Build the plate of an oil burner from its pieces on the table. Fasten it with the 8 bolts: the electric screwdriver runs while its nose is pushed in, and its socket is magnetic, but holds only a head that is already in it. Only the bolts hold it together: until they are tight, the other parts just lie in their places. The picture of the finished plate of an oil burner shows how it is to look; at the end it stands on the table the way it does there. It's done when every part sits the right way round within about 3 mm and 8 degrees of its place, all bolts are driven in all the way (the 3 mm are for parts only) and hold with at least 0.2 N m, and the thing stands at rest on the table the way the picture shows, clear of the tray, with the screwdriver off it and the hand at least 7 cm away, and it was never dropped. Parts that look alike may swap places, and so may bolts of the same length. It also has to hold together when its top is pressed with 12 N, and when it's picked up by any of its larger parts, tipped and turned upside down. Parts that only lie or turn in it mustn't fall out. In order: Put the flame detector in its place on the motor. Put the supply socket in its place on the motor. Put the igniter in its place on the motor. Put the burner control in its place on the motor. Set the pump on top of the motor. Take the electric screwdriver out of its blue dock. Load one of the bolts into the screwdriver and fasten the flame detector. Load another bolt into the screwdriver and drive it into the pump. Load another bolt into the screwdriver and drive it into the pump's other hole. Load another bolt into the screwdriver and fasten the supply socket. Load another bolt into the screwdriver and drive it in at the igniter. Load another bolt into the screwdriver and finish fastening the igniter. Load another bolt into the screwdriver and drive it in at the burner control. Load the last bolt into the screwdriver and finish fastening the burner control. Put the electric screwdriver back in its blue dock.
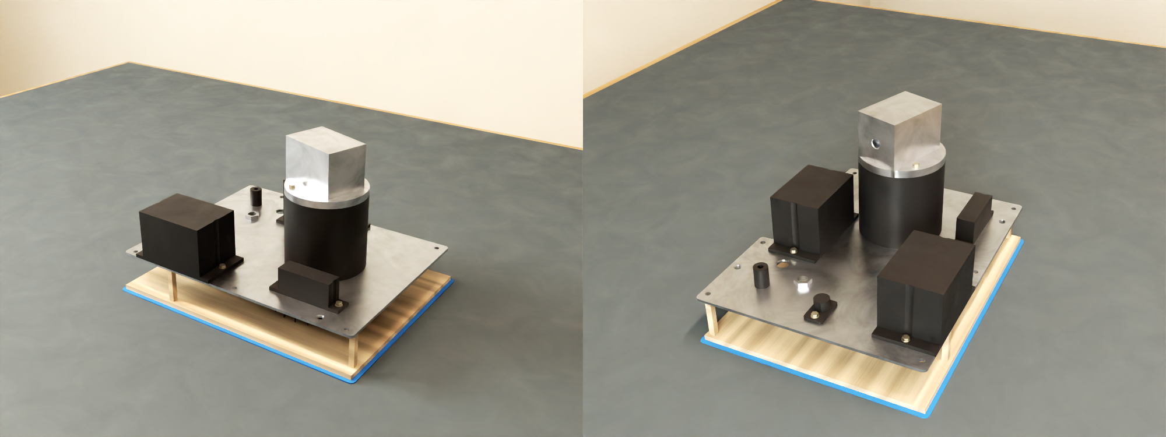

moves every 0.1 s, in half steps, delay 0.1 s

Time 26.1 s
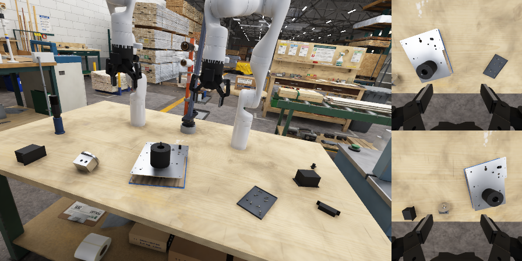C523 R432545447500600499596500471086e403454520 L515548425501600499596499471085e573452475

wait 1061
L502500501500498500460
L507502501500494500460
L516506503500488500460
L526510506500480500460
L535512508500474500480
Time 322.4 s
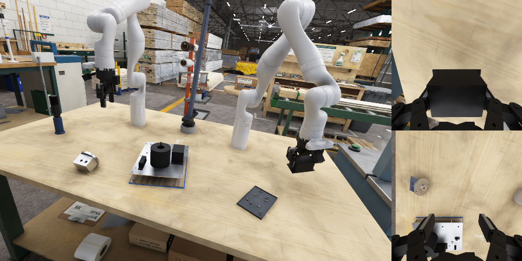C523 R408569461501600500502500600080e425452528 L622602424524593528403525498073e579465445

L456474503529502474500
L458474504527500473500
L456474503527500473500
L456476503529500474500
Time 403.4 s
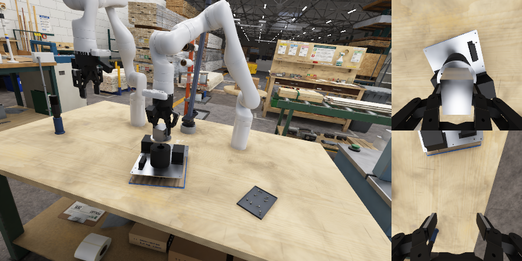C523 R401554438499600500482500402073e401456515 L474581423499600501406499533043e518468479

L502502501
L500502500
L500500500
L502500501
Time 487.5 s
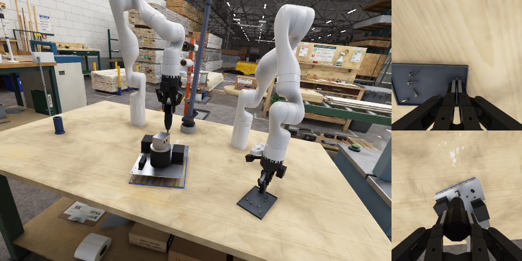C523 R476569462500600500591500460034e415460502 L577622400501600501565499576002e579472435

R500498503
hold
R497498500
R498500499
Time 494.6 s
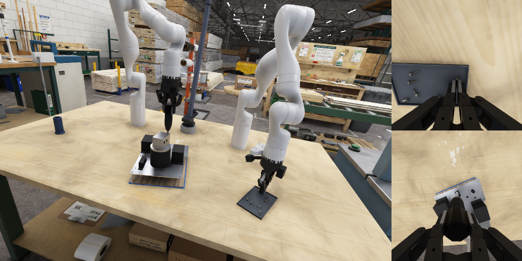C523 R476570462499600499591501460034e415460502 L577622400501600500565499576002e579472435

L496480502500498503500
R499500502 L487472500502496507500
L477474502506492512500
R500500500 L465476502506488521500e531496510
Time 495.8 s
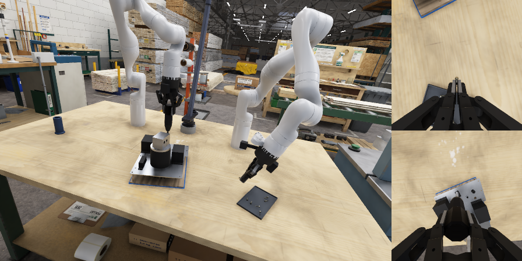C523 R476571462499600499591501460034e415460502 L553610402457589515543506590002e600475435

L451486504519486528500
L455488505515488525500
L463492504514490521500
L472494503512492517500
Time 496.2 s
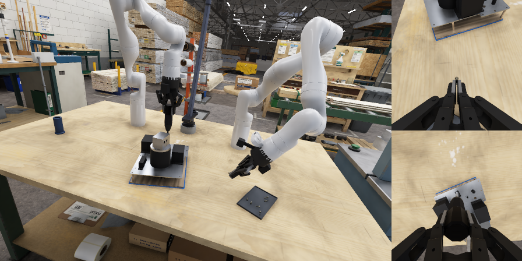C523 R476571462499600499591501460034e415460502 L543607403440577520533502594002e606482430

L477494502509494515500
L484496500505496509500
L492498501
L497500500502500501500
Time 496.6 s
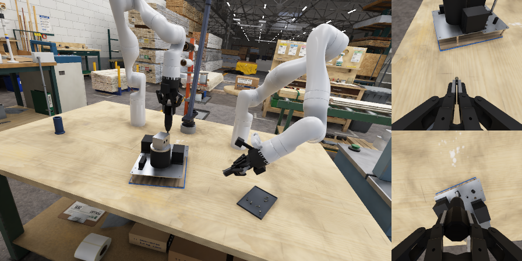C523 R476571462499600499591501460034e415460502 L539606403432570522530499595002e609485428

hold
hold
hold
hold
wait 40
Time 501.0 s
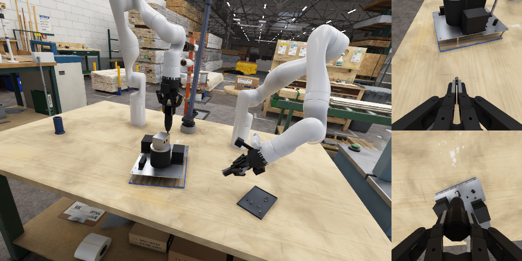C523 R476571462499600499591501460034e415460502 L539606403432570522530499595002e609486428

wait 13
R499500502
R499496502
R500494500
hold
hold
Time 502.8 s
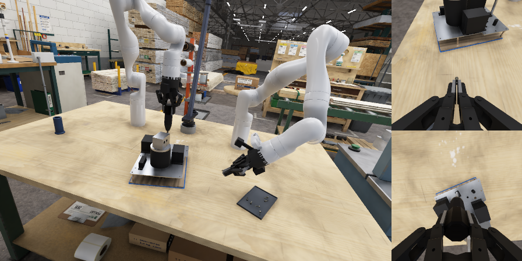C523 R476571462499600499591501460034e415460502 L539606403432570522530499595002e609486428

hold
R500500500
hold
R500500500
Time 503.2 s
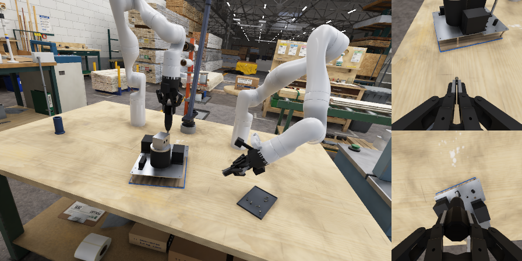C523 R476571462499600499591501460034e415460502 L539606403432570522530499595002e609486428

R500500500
hold
R500502500
hold
R500504500
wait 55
R500502500
R499496502
R499492502
hold
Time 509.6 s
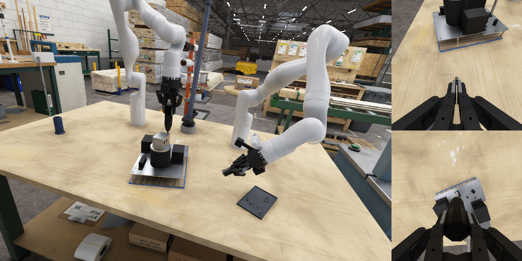C523 R476571463499600499591501460034e415460502 L539606403432570522530499595002e609486428

hold
R501498498
R501500498
R502500501
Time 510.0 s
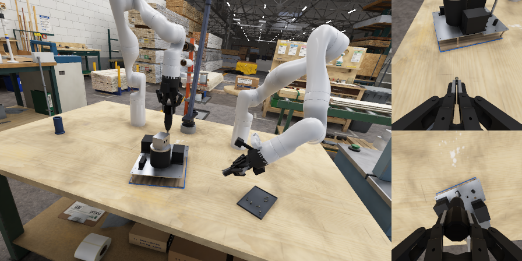C523 R476571463499600499591501460034e415460502 L539606403432570522530499595002e609486428

R502500501
R500500500
hold
R500502500
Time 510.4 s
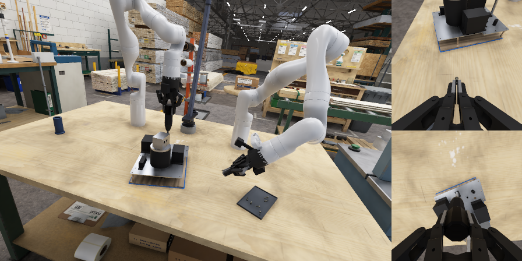C523 R476571463499600499591500460034e415460502 L539606403432570522530499595002e609486428

R500502500
R500502500
hold
hold
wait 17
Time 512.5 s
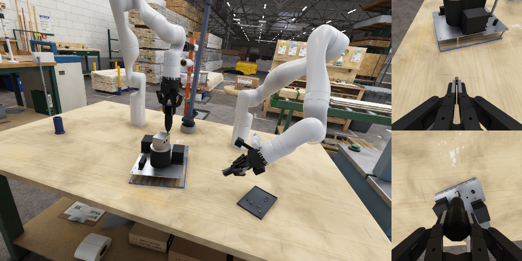C523 R477571463499600499591500460034e415460502 L539606403432570522530499595002e609486428

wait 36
R500504500
R499510502
R499512502
R497512500
hold
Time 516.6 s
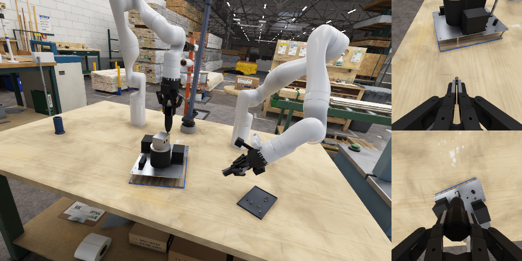C523 R477572463499600499592500460034e415460502 L539606403432570522530499595002e609486428

R497510500
hold
hold
R499510502
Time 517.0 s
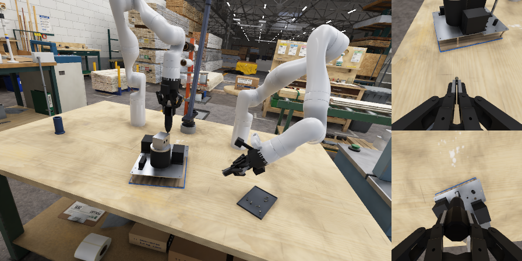C523 R476572463499600499591500460034e415460501 L539606403432570522530499595002e609486428

hold
hold
R499510502
hold
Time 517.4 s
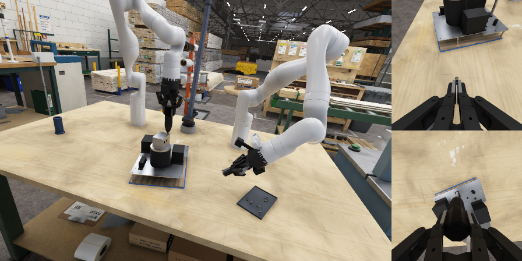C523 R477572463499600499591500460034e415460501 L539606403432570522530499595002e609486428

R497510500
hold
hold
R499510502
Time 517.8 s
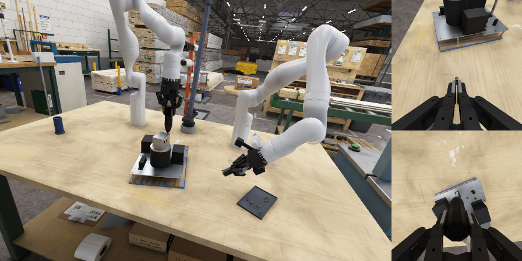C523 R476573463499600499591500460034e415460501 L539606403432570522530499595002e609486428

hold
hold
R497510500
hold
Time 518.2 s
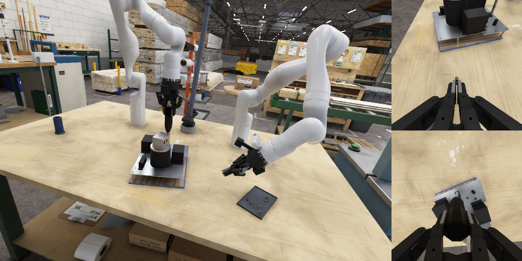C523 R477573463499600499592500460034e415460501 L539606403432570522530499595002e609486428

hold
R499510502
hold
R497510500
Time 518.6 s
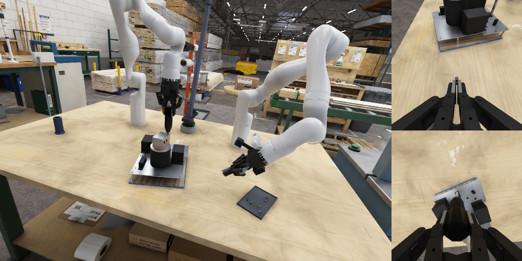C523 R477573463499600499591500460034e415461501 L539606403432570522530499595002e609486428

R497510500
hold
hold
R499510502
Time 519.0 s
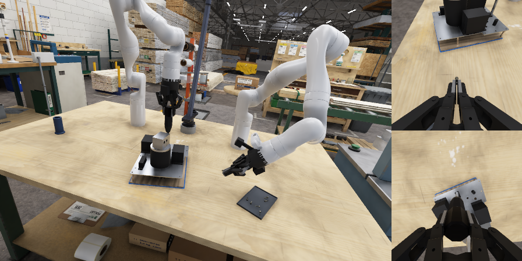C523 R476573463499600499591500460034e415461501 L539606403432570522530499595002e609486428

hold
hold
R497510500
hold
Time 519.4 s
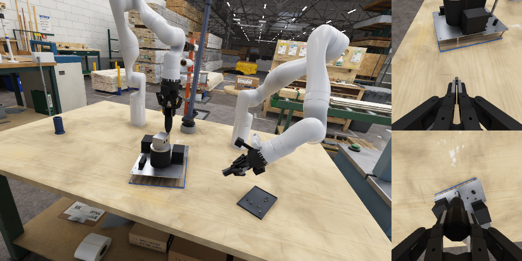C523 R476573463499600499592500460034e415461501 L539606403432570522530499595002e609486428

R497510500
hold
hold
R499510502
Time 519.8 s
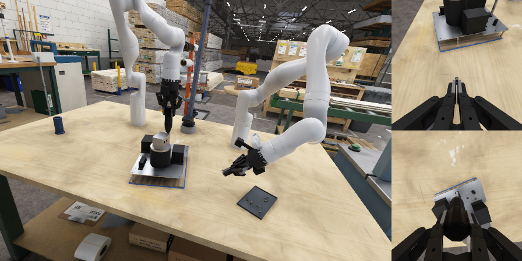C523 R476573463500600499592500460034e415461501 L539606403432570522530499595002e609486428

hold
hold
R497510500
hold
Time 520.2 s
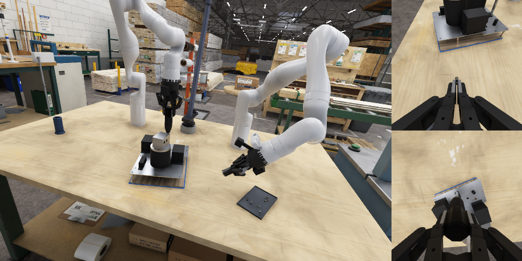C523 R476574463499600499592500460034e415461501 L539606403432570522530499595002e609486428

hold
hold
hold
R499506502
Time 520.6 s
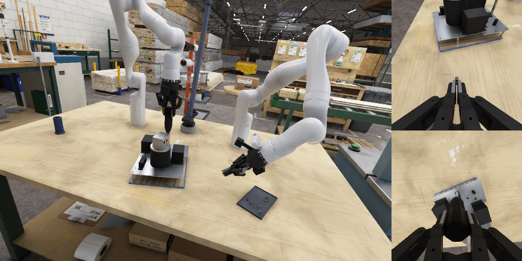C523 R476574463499600499592500460035e415461501 L539606403432570522530499595002e609486428

R500502500
R500498500
R500498500
R499498502
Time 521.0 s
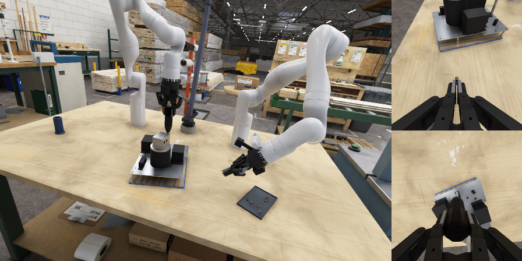C523 R476573462499600499591500460035e415461501 L539606403432570522530499595002e609486428

hold
hold
hold
hold
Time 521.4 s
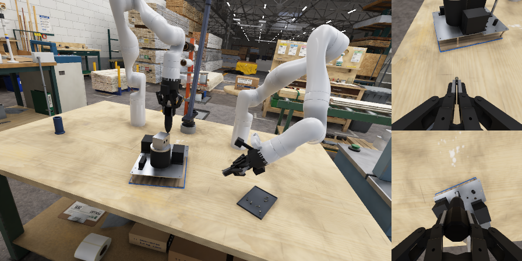C523 R476573463499600499591500460035e415460502 L539606403432570522530499595002e609486428

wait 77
R500490500
R500476500
R501448506500502500500
R501428511
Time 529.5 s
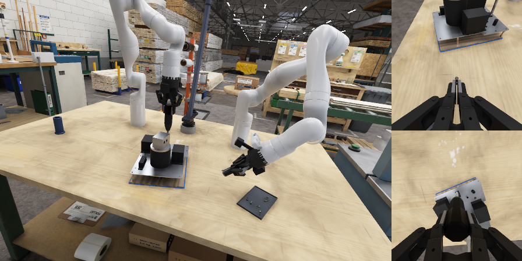C523 R476568463499600499591500459035e415459504 L539606403432570522530499595002e609486428

R503426513499504494500
R504438508498508490500
R512456489497514485500
R525474463497516482500
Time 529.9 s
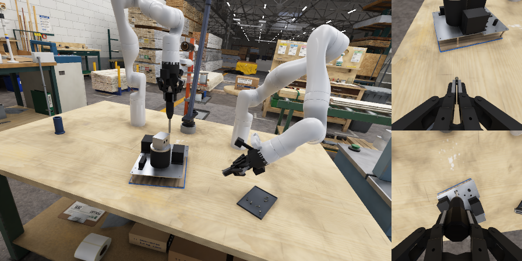C523 R478555464507600497588493454035e412455514 L539606403432570522530499595002e609486428

R535492438498520477500
R544506420496522473500
R550514409494524472500
R554520405497522472500
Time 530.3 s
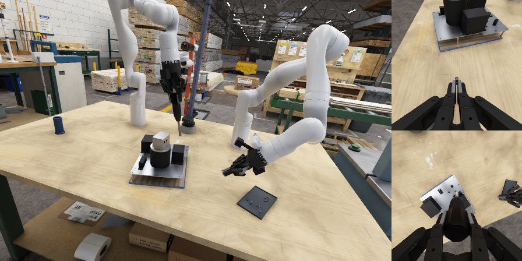C523 R487555448523597492577477441035e410459505 L539606403432570522530499595002e609485428

R554520405498522470500
R551520405498522470500
R551518408498520470500
R550520412500518474500
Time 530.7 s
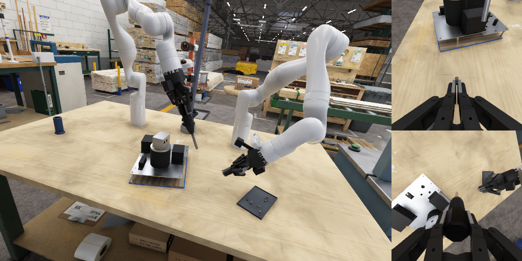C523 R498560428541590487561462430035e409467490 L539606403432570522530499595002e609485428

R546522424500516477500
R542522436499514479500
R536524452500510484500
R534526468500506490500
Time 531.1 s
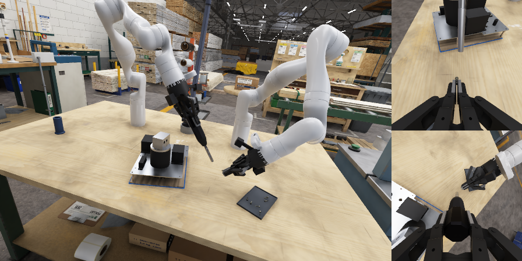C523 R506566413552584484547456424035e410476479 L539606403432570522530499595002e609485428

R528522484
R518516491
R510506498500500497500
hold
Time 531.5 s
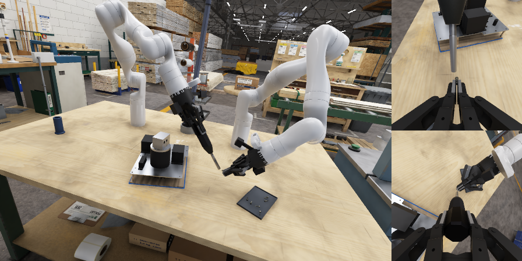C523 R511570411553583483546455423035e412479475 L539606403432570522530499595002e609486428

R500496500498500499500
hold
hold
hold
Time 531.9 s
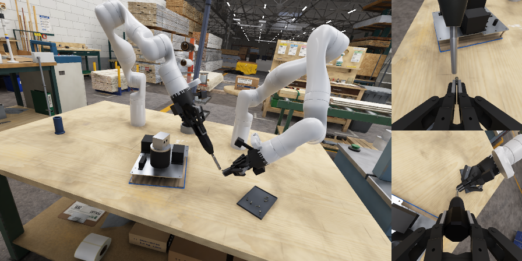C523 R511570411554583483545455423035e412479475 L539606403432570522530499595002e609486428

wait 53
R500498500
R503500500
R506500502
R510502503
R509500502 L500498500
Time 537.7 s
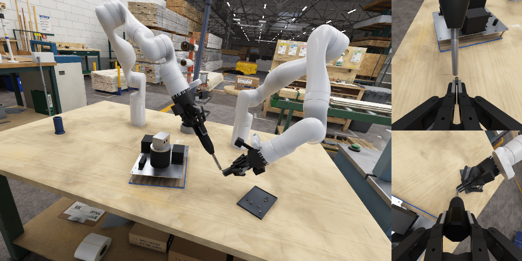C523 R512570411554583483545455423035e413479475 L539606403432570522530499595002e609486428

R504500501
hold
hold
R502500501
R503500500
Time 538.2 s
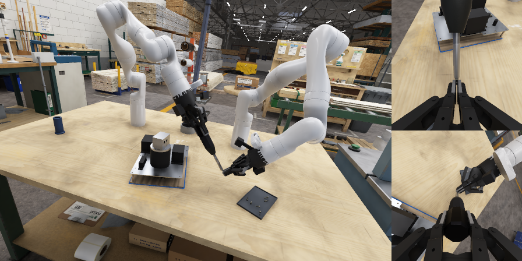C523 R513571411554583483545455423035e413479475 L539606403432570522530499595002e609485428

R503500500
R503500500
R502500501
R500502503
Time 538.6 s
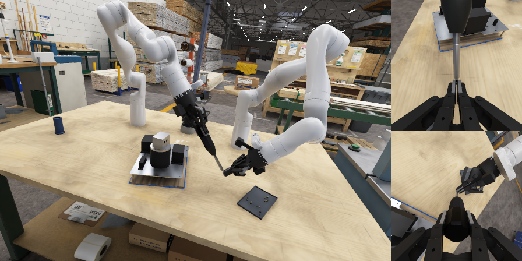C523 R513571411553583483545455423035e414479475 L539606403432570522530499595002e609485428

R499502502
R497502500
R498500496
R501498496
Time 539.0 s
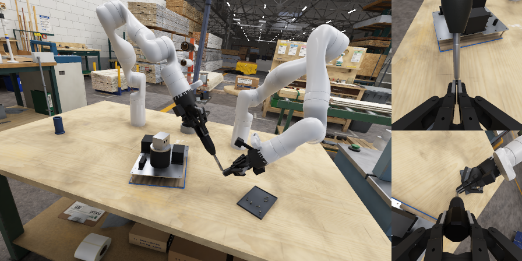C523 R513571411554582483545454423035e413480475 L539606403432570522530499595002e609485428

R503498497
R507498501
R505498504
R503498505
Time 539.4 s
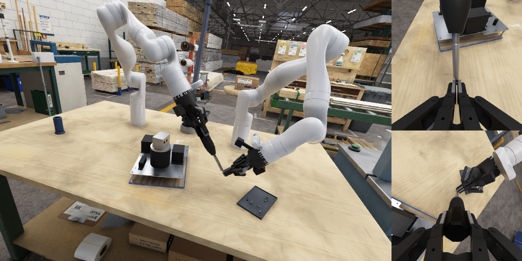C523 R513571411553583483545455423035e414479475 L539606403432570522530499595002e609485428

R502500504
R499502502
hold
R500500497501500498500
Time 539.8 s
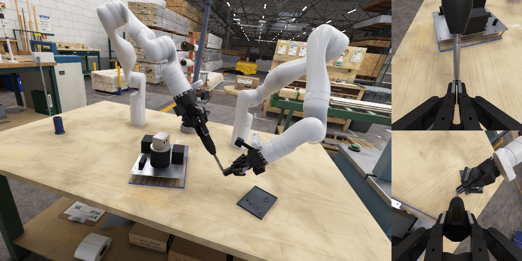C523 R513571412554582482545454423035e413479475 L539606403432570522530499595002e609485428

R501500498511514496500
R501500498522532492500
R502500501529544490500
R502500501532548490500
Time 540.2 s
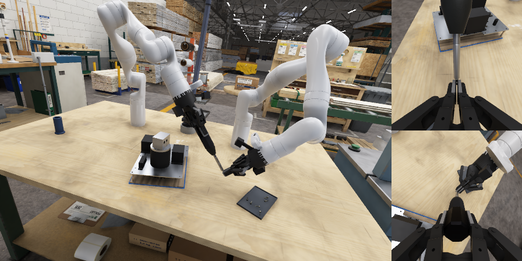C523 R513571411554582483526464410035e415478476 L539606403432570522530499595002e609485428

R502500501533548491500
R501498498533546491500
R503498500532546490500
R500498500532548490500
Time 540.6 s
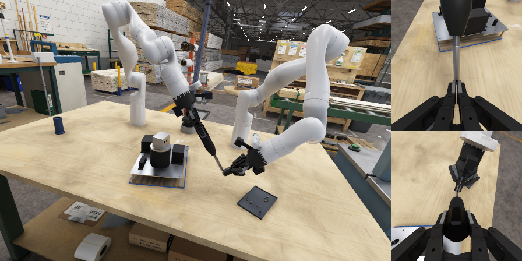C523 R513571411554583484490487401035e418476478 L539606403432570522530499595001e609485428

R502498501532548490500
R502498501532546490500
R500498500532546490500
R500498500532546490500
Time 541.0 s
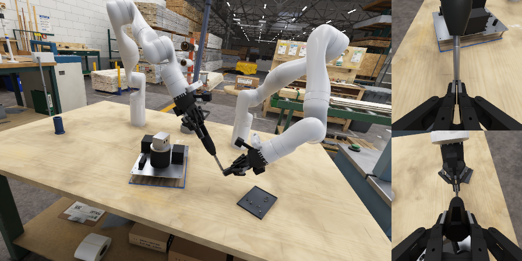C523 R513572411555582484455513412035e422475480 L539606403432570522530499595002e609485428

R502498501532546490500
R500498500532546490500
R502500501522532492500
R503502500
